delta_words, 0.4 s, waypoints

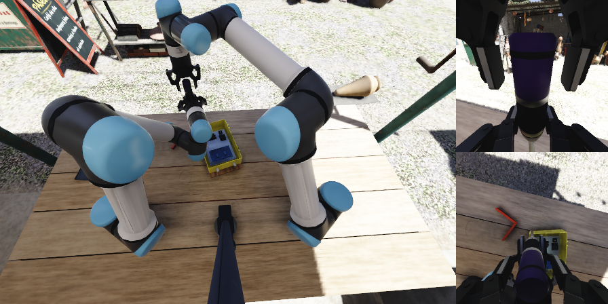R -180 510 629, -1 100 1, 96 0 29, 63. L -180 580 629, -31 26 92, 95 0 32, 35. Camera 847, 0 87 50, 100 0 0

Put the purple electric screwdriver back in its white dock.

R right 11 up 50 tipaway 0 L left 3 up 1 tipaway 0 close 10
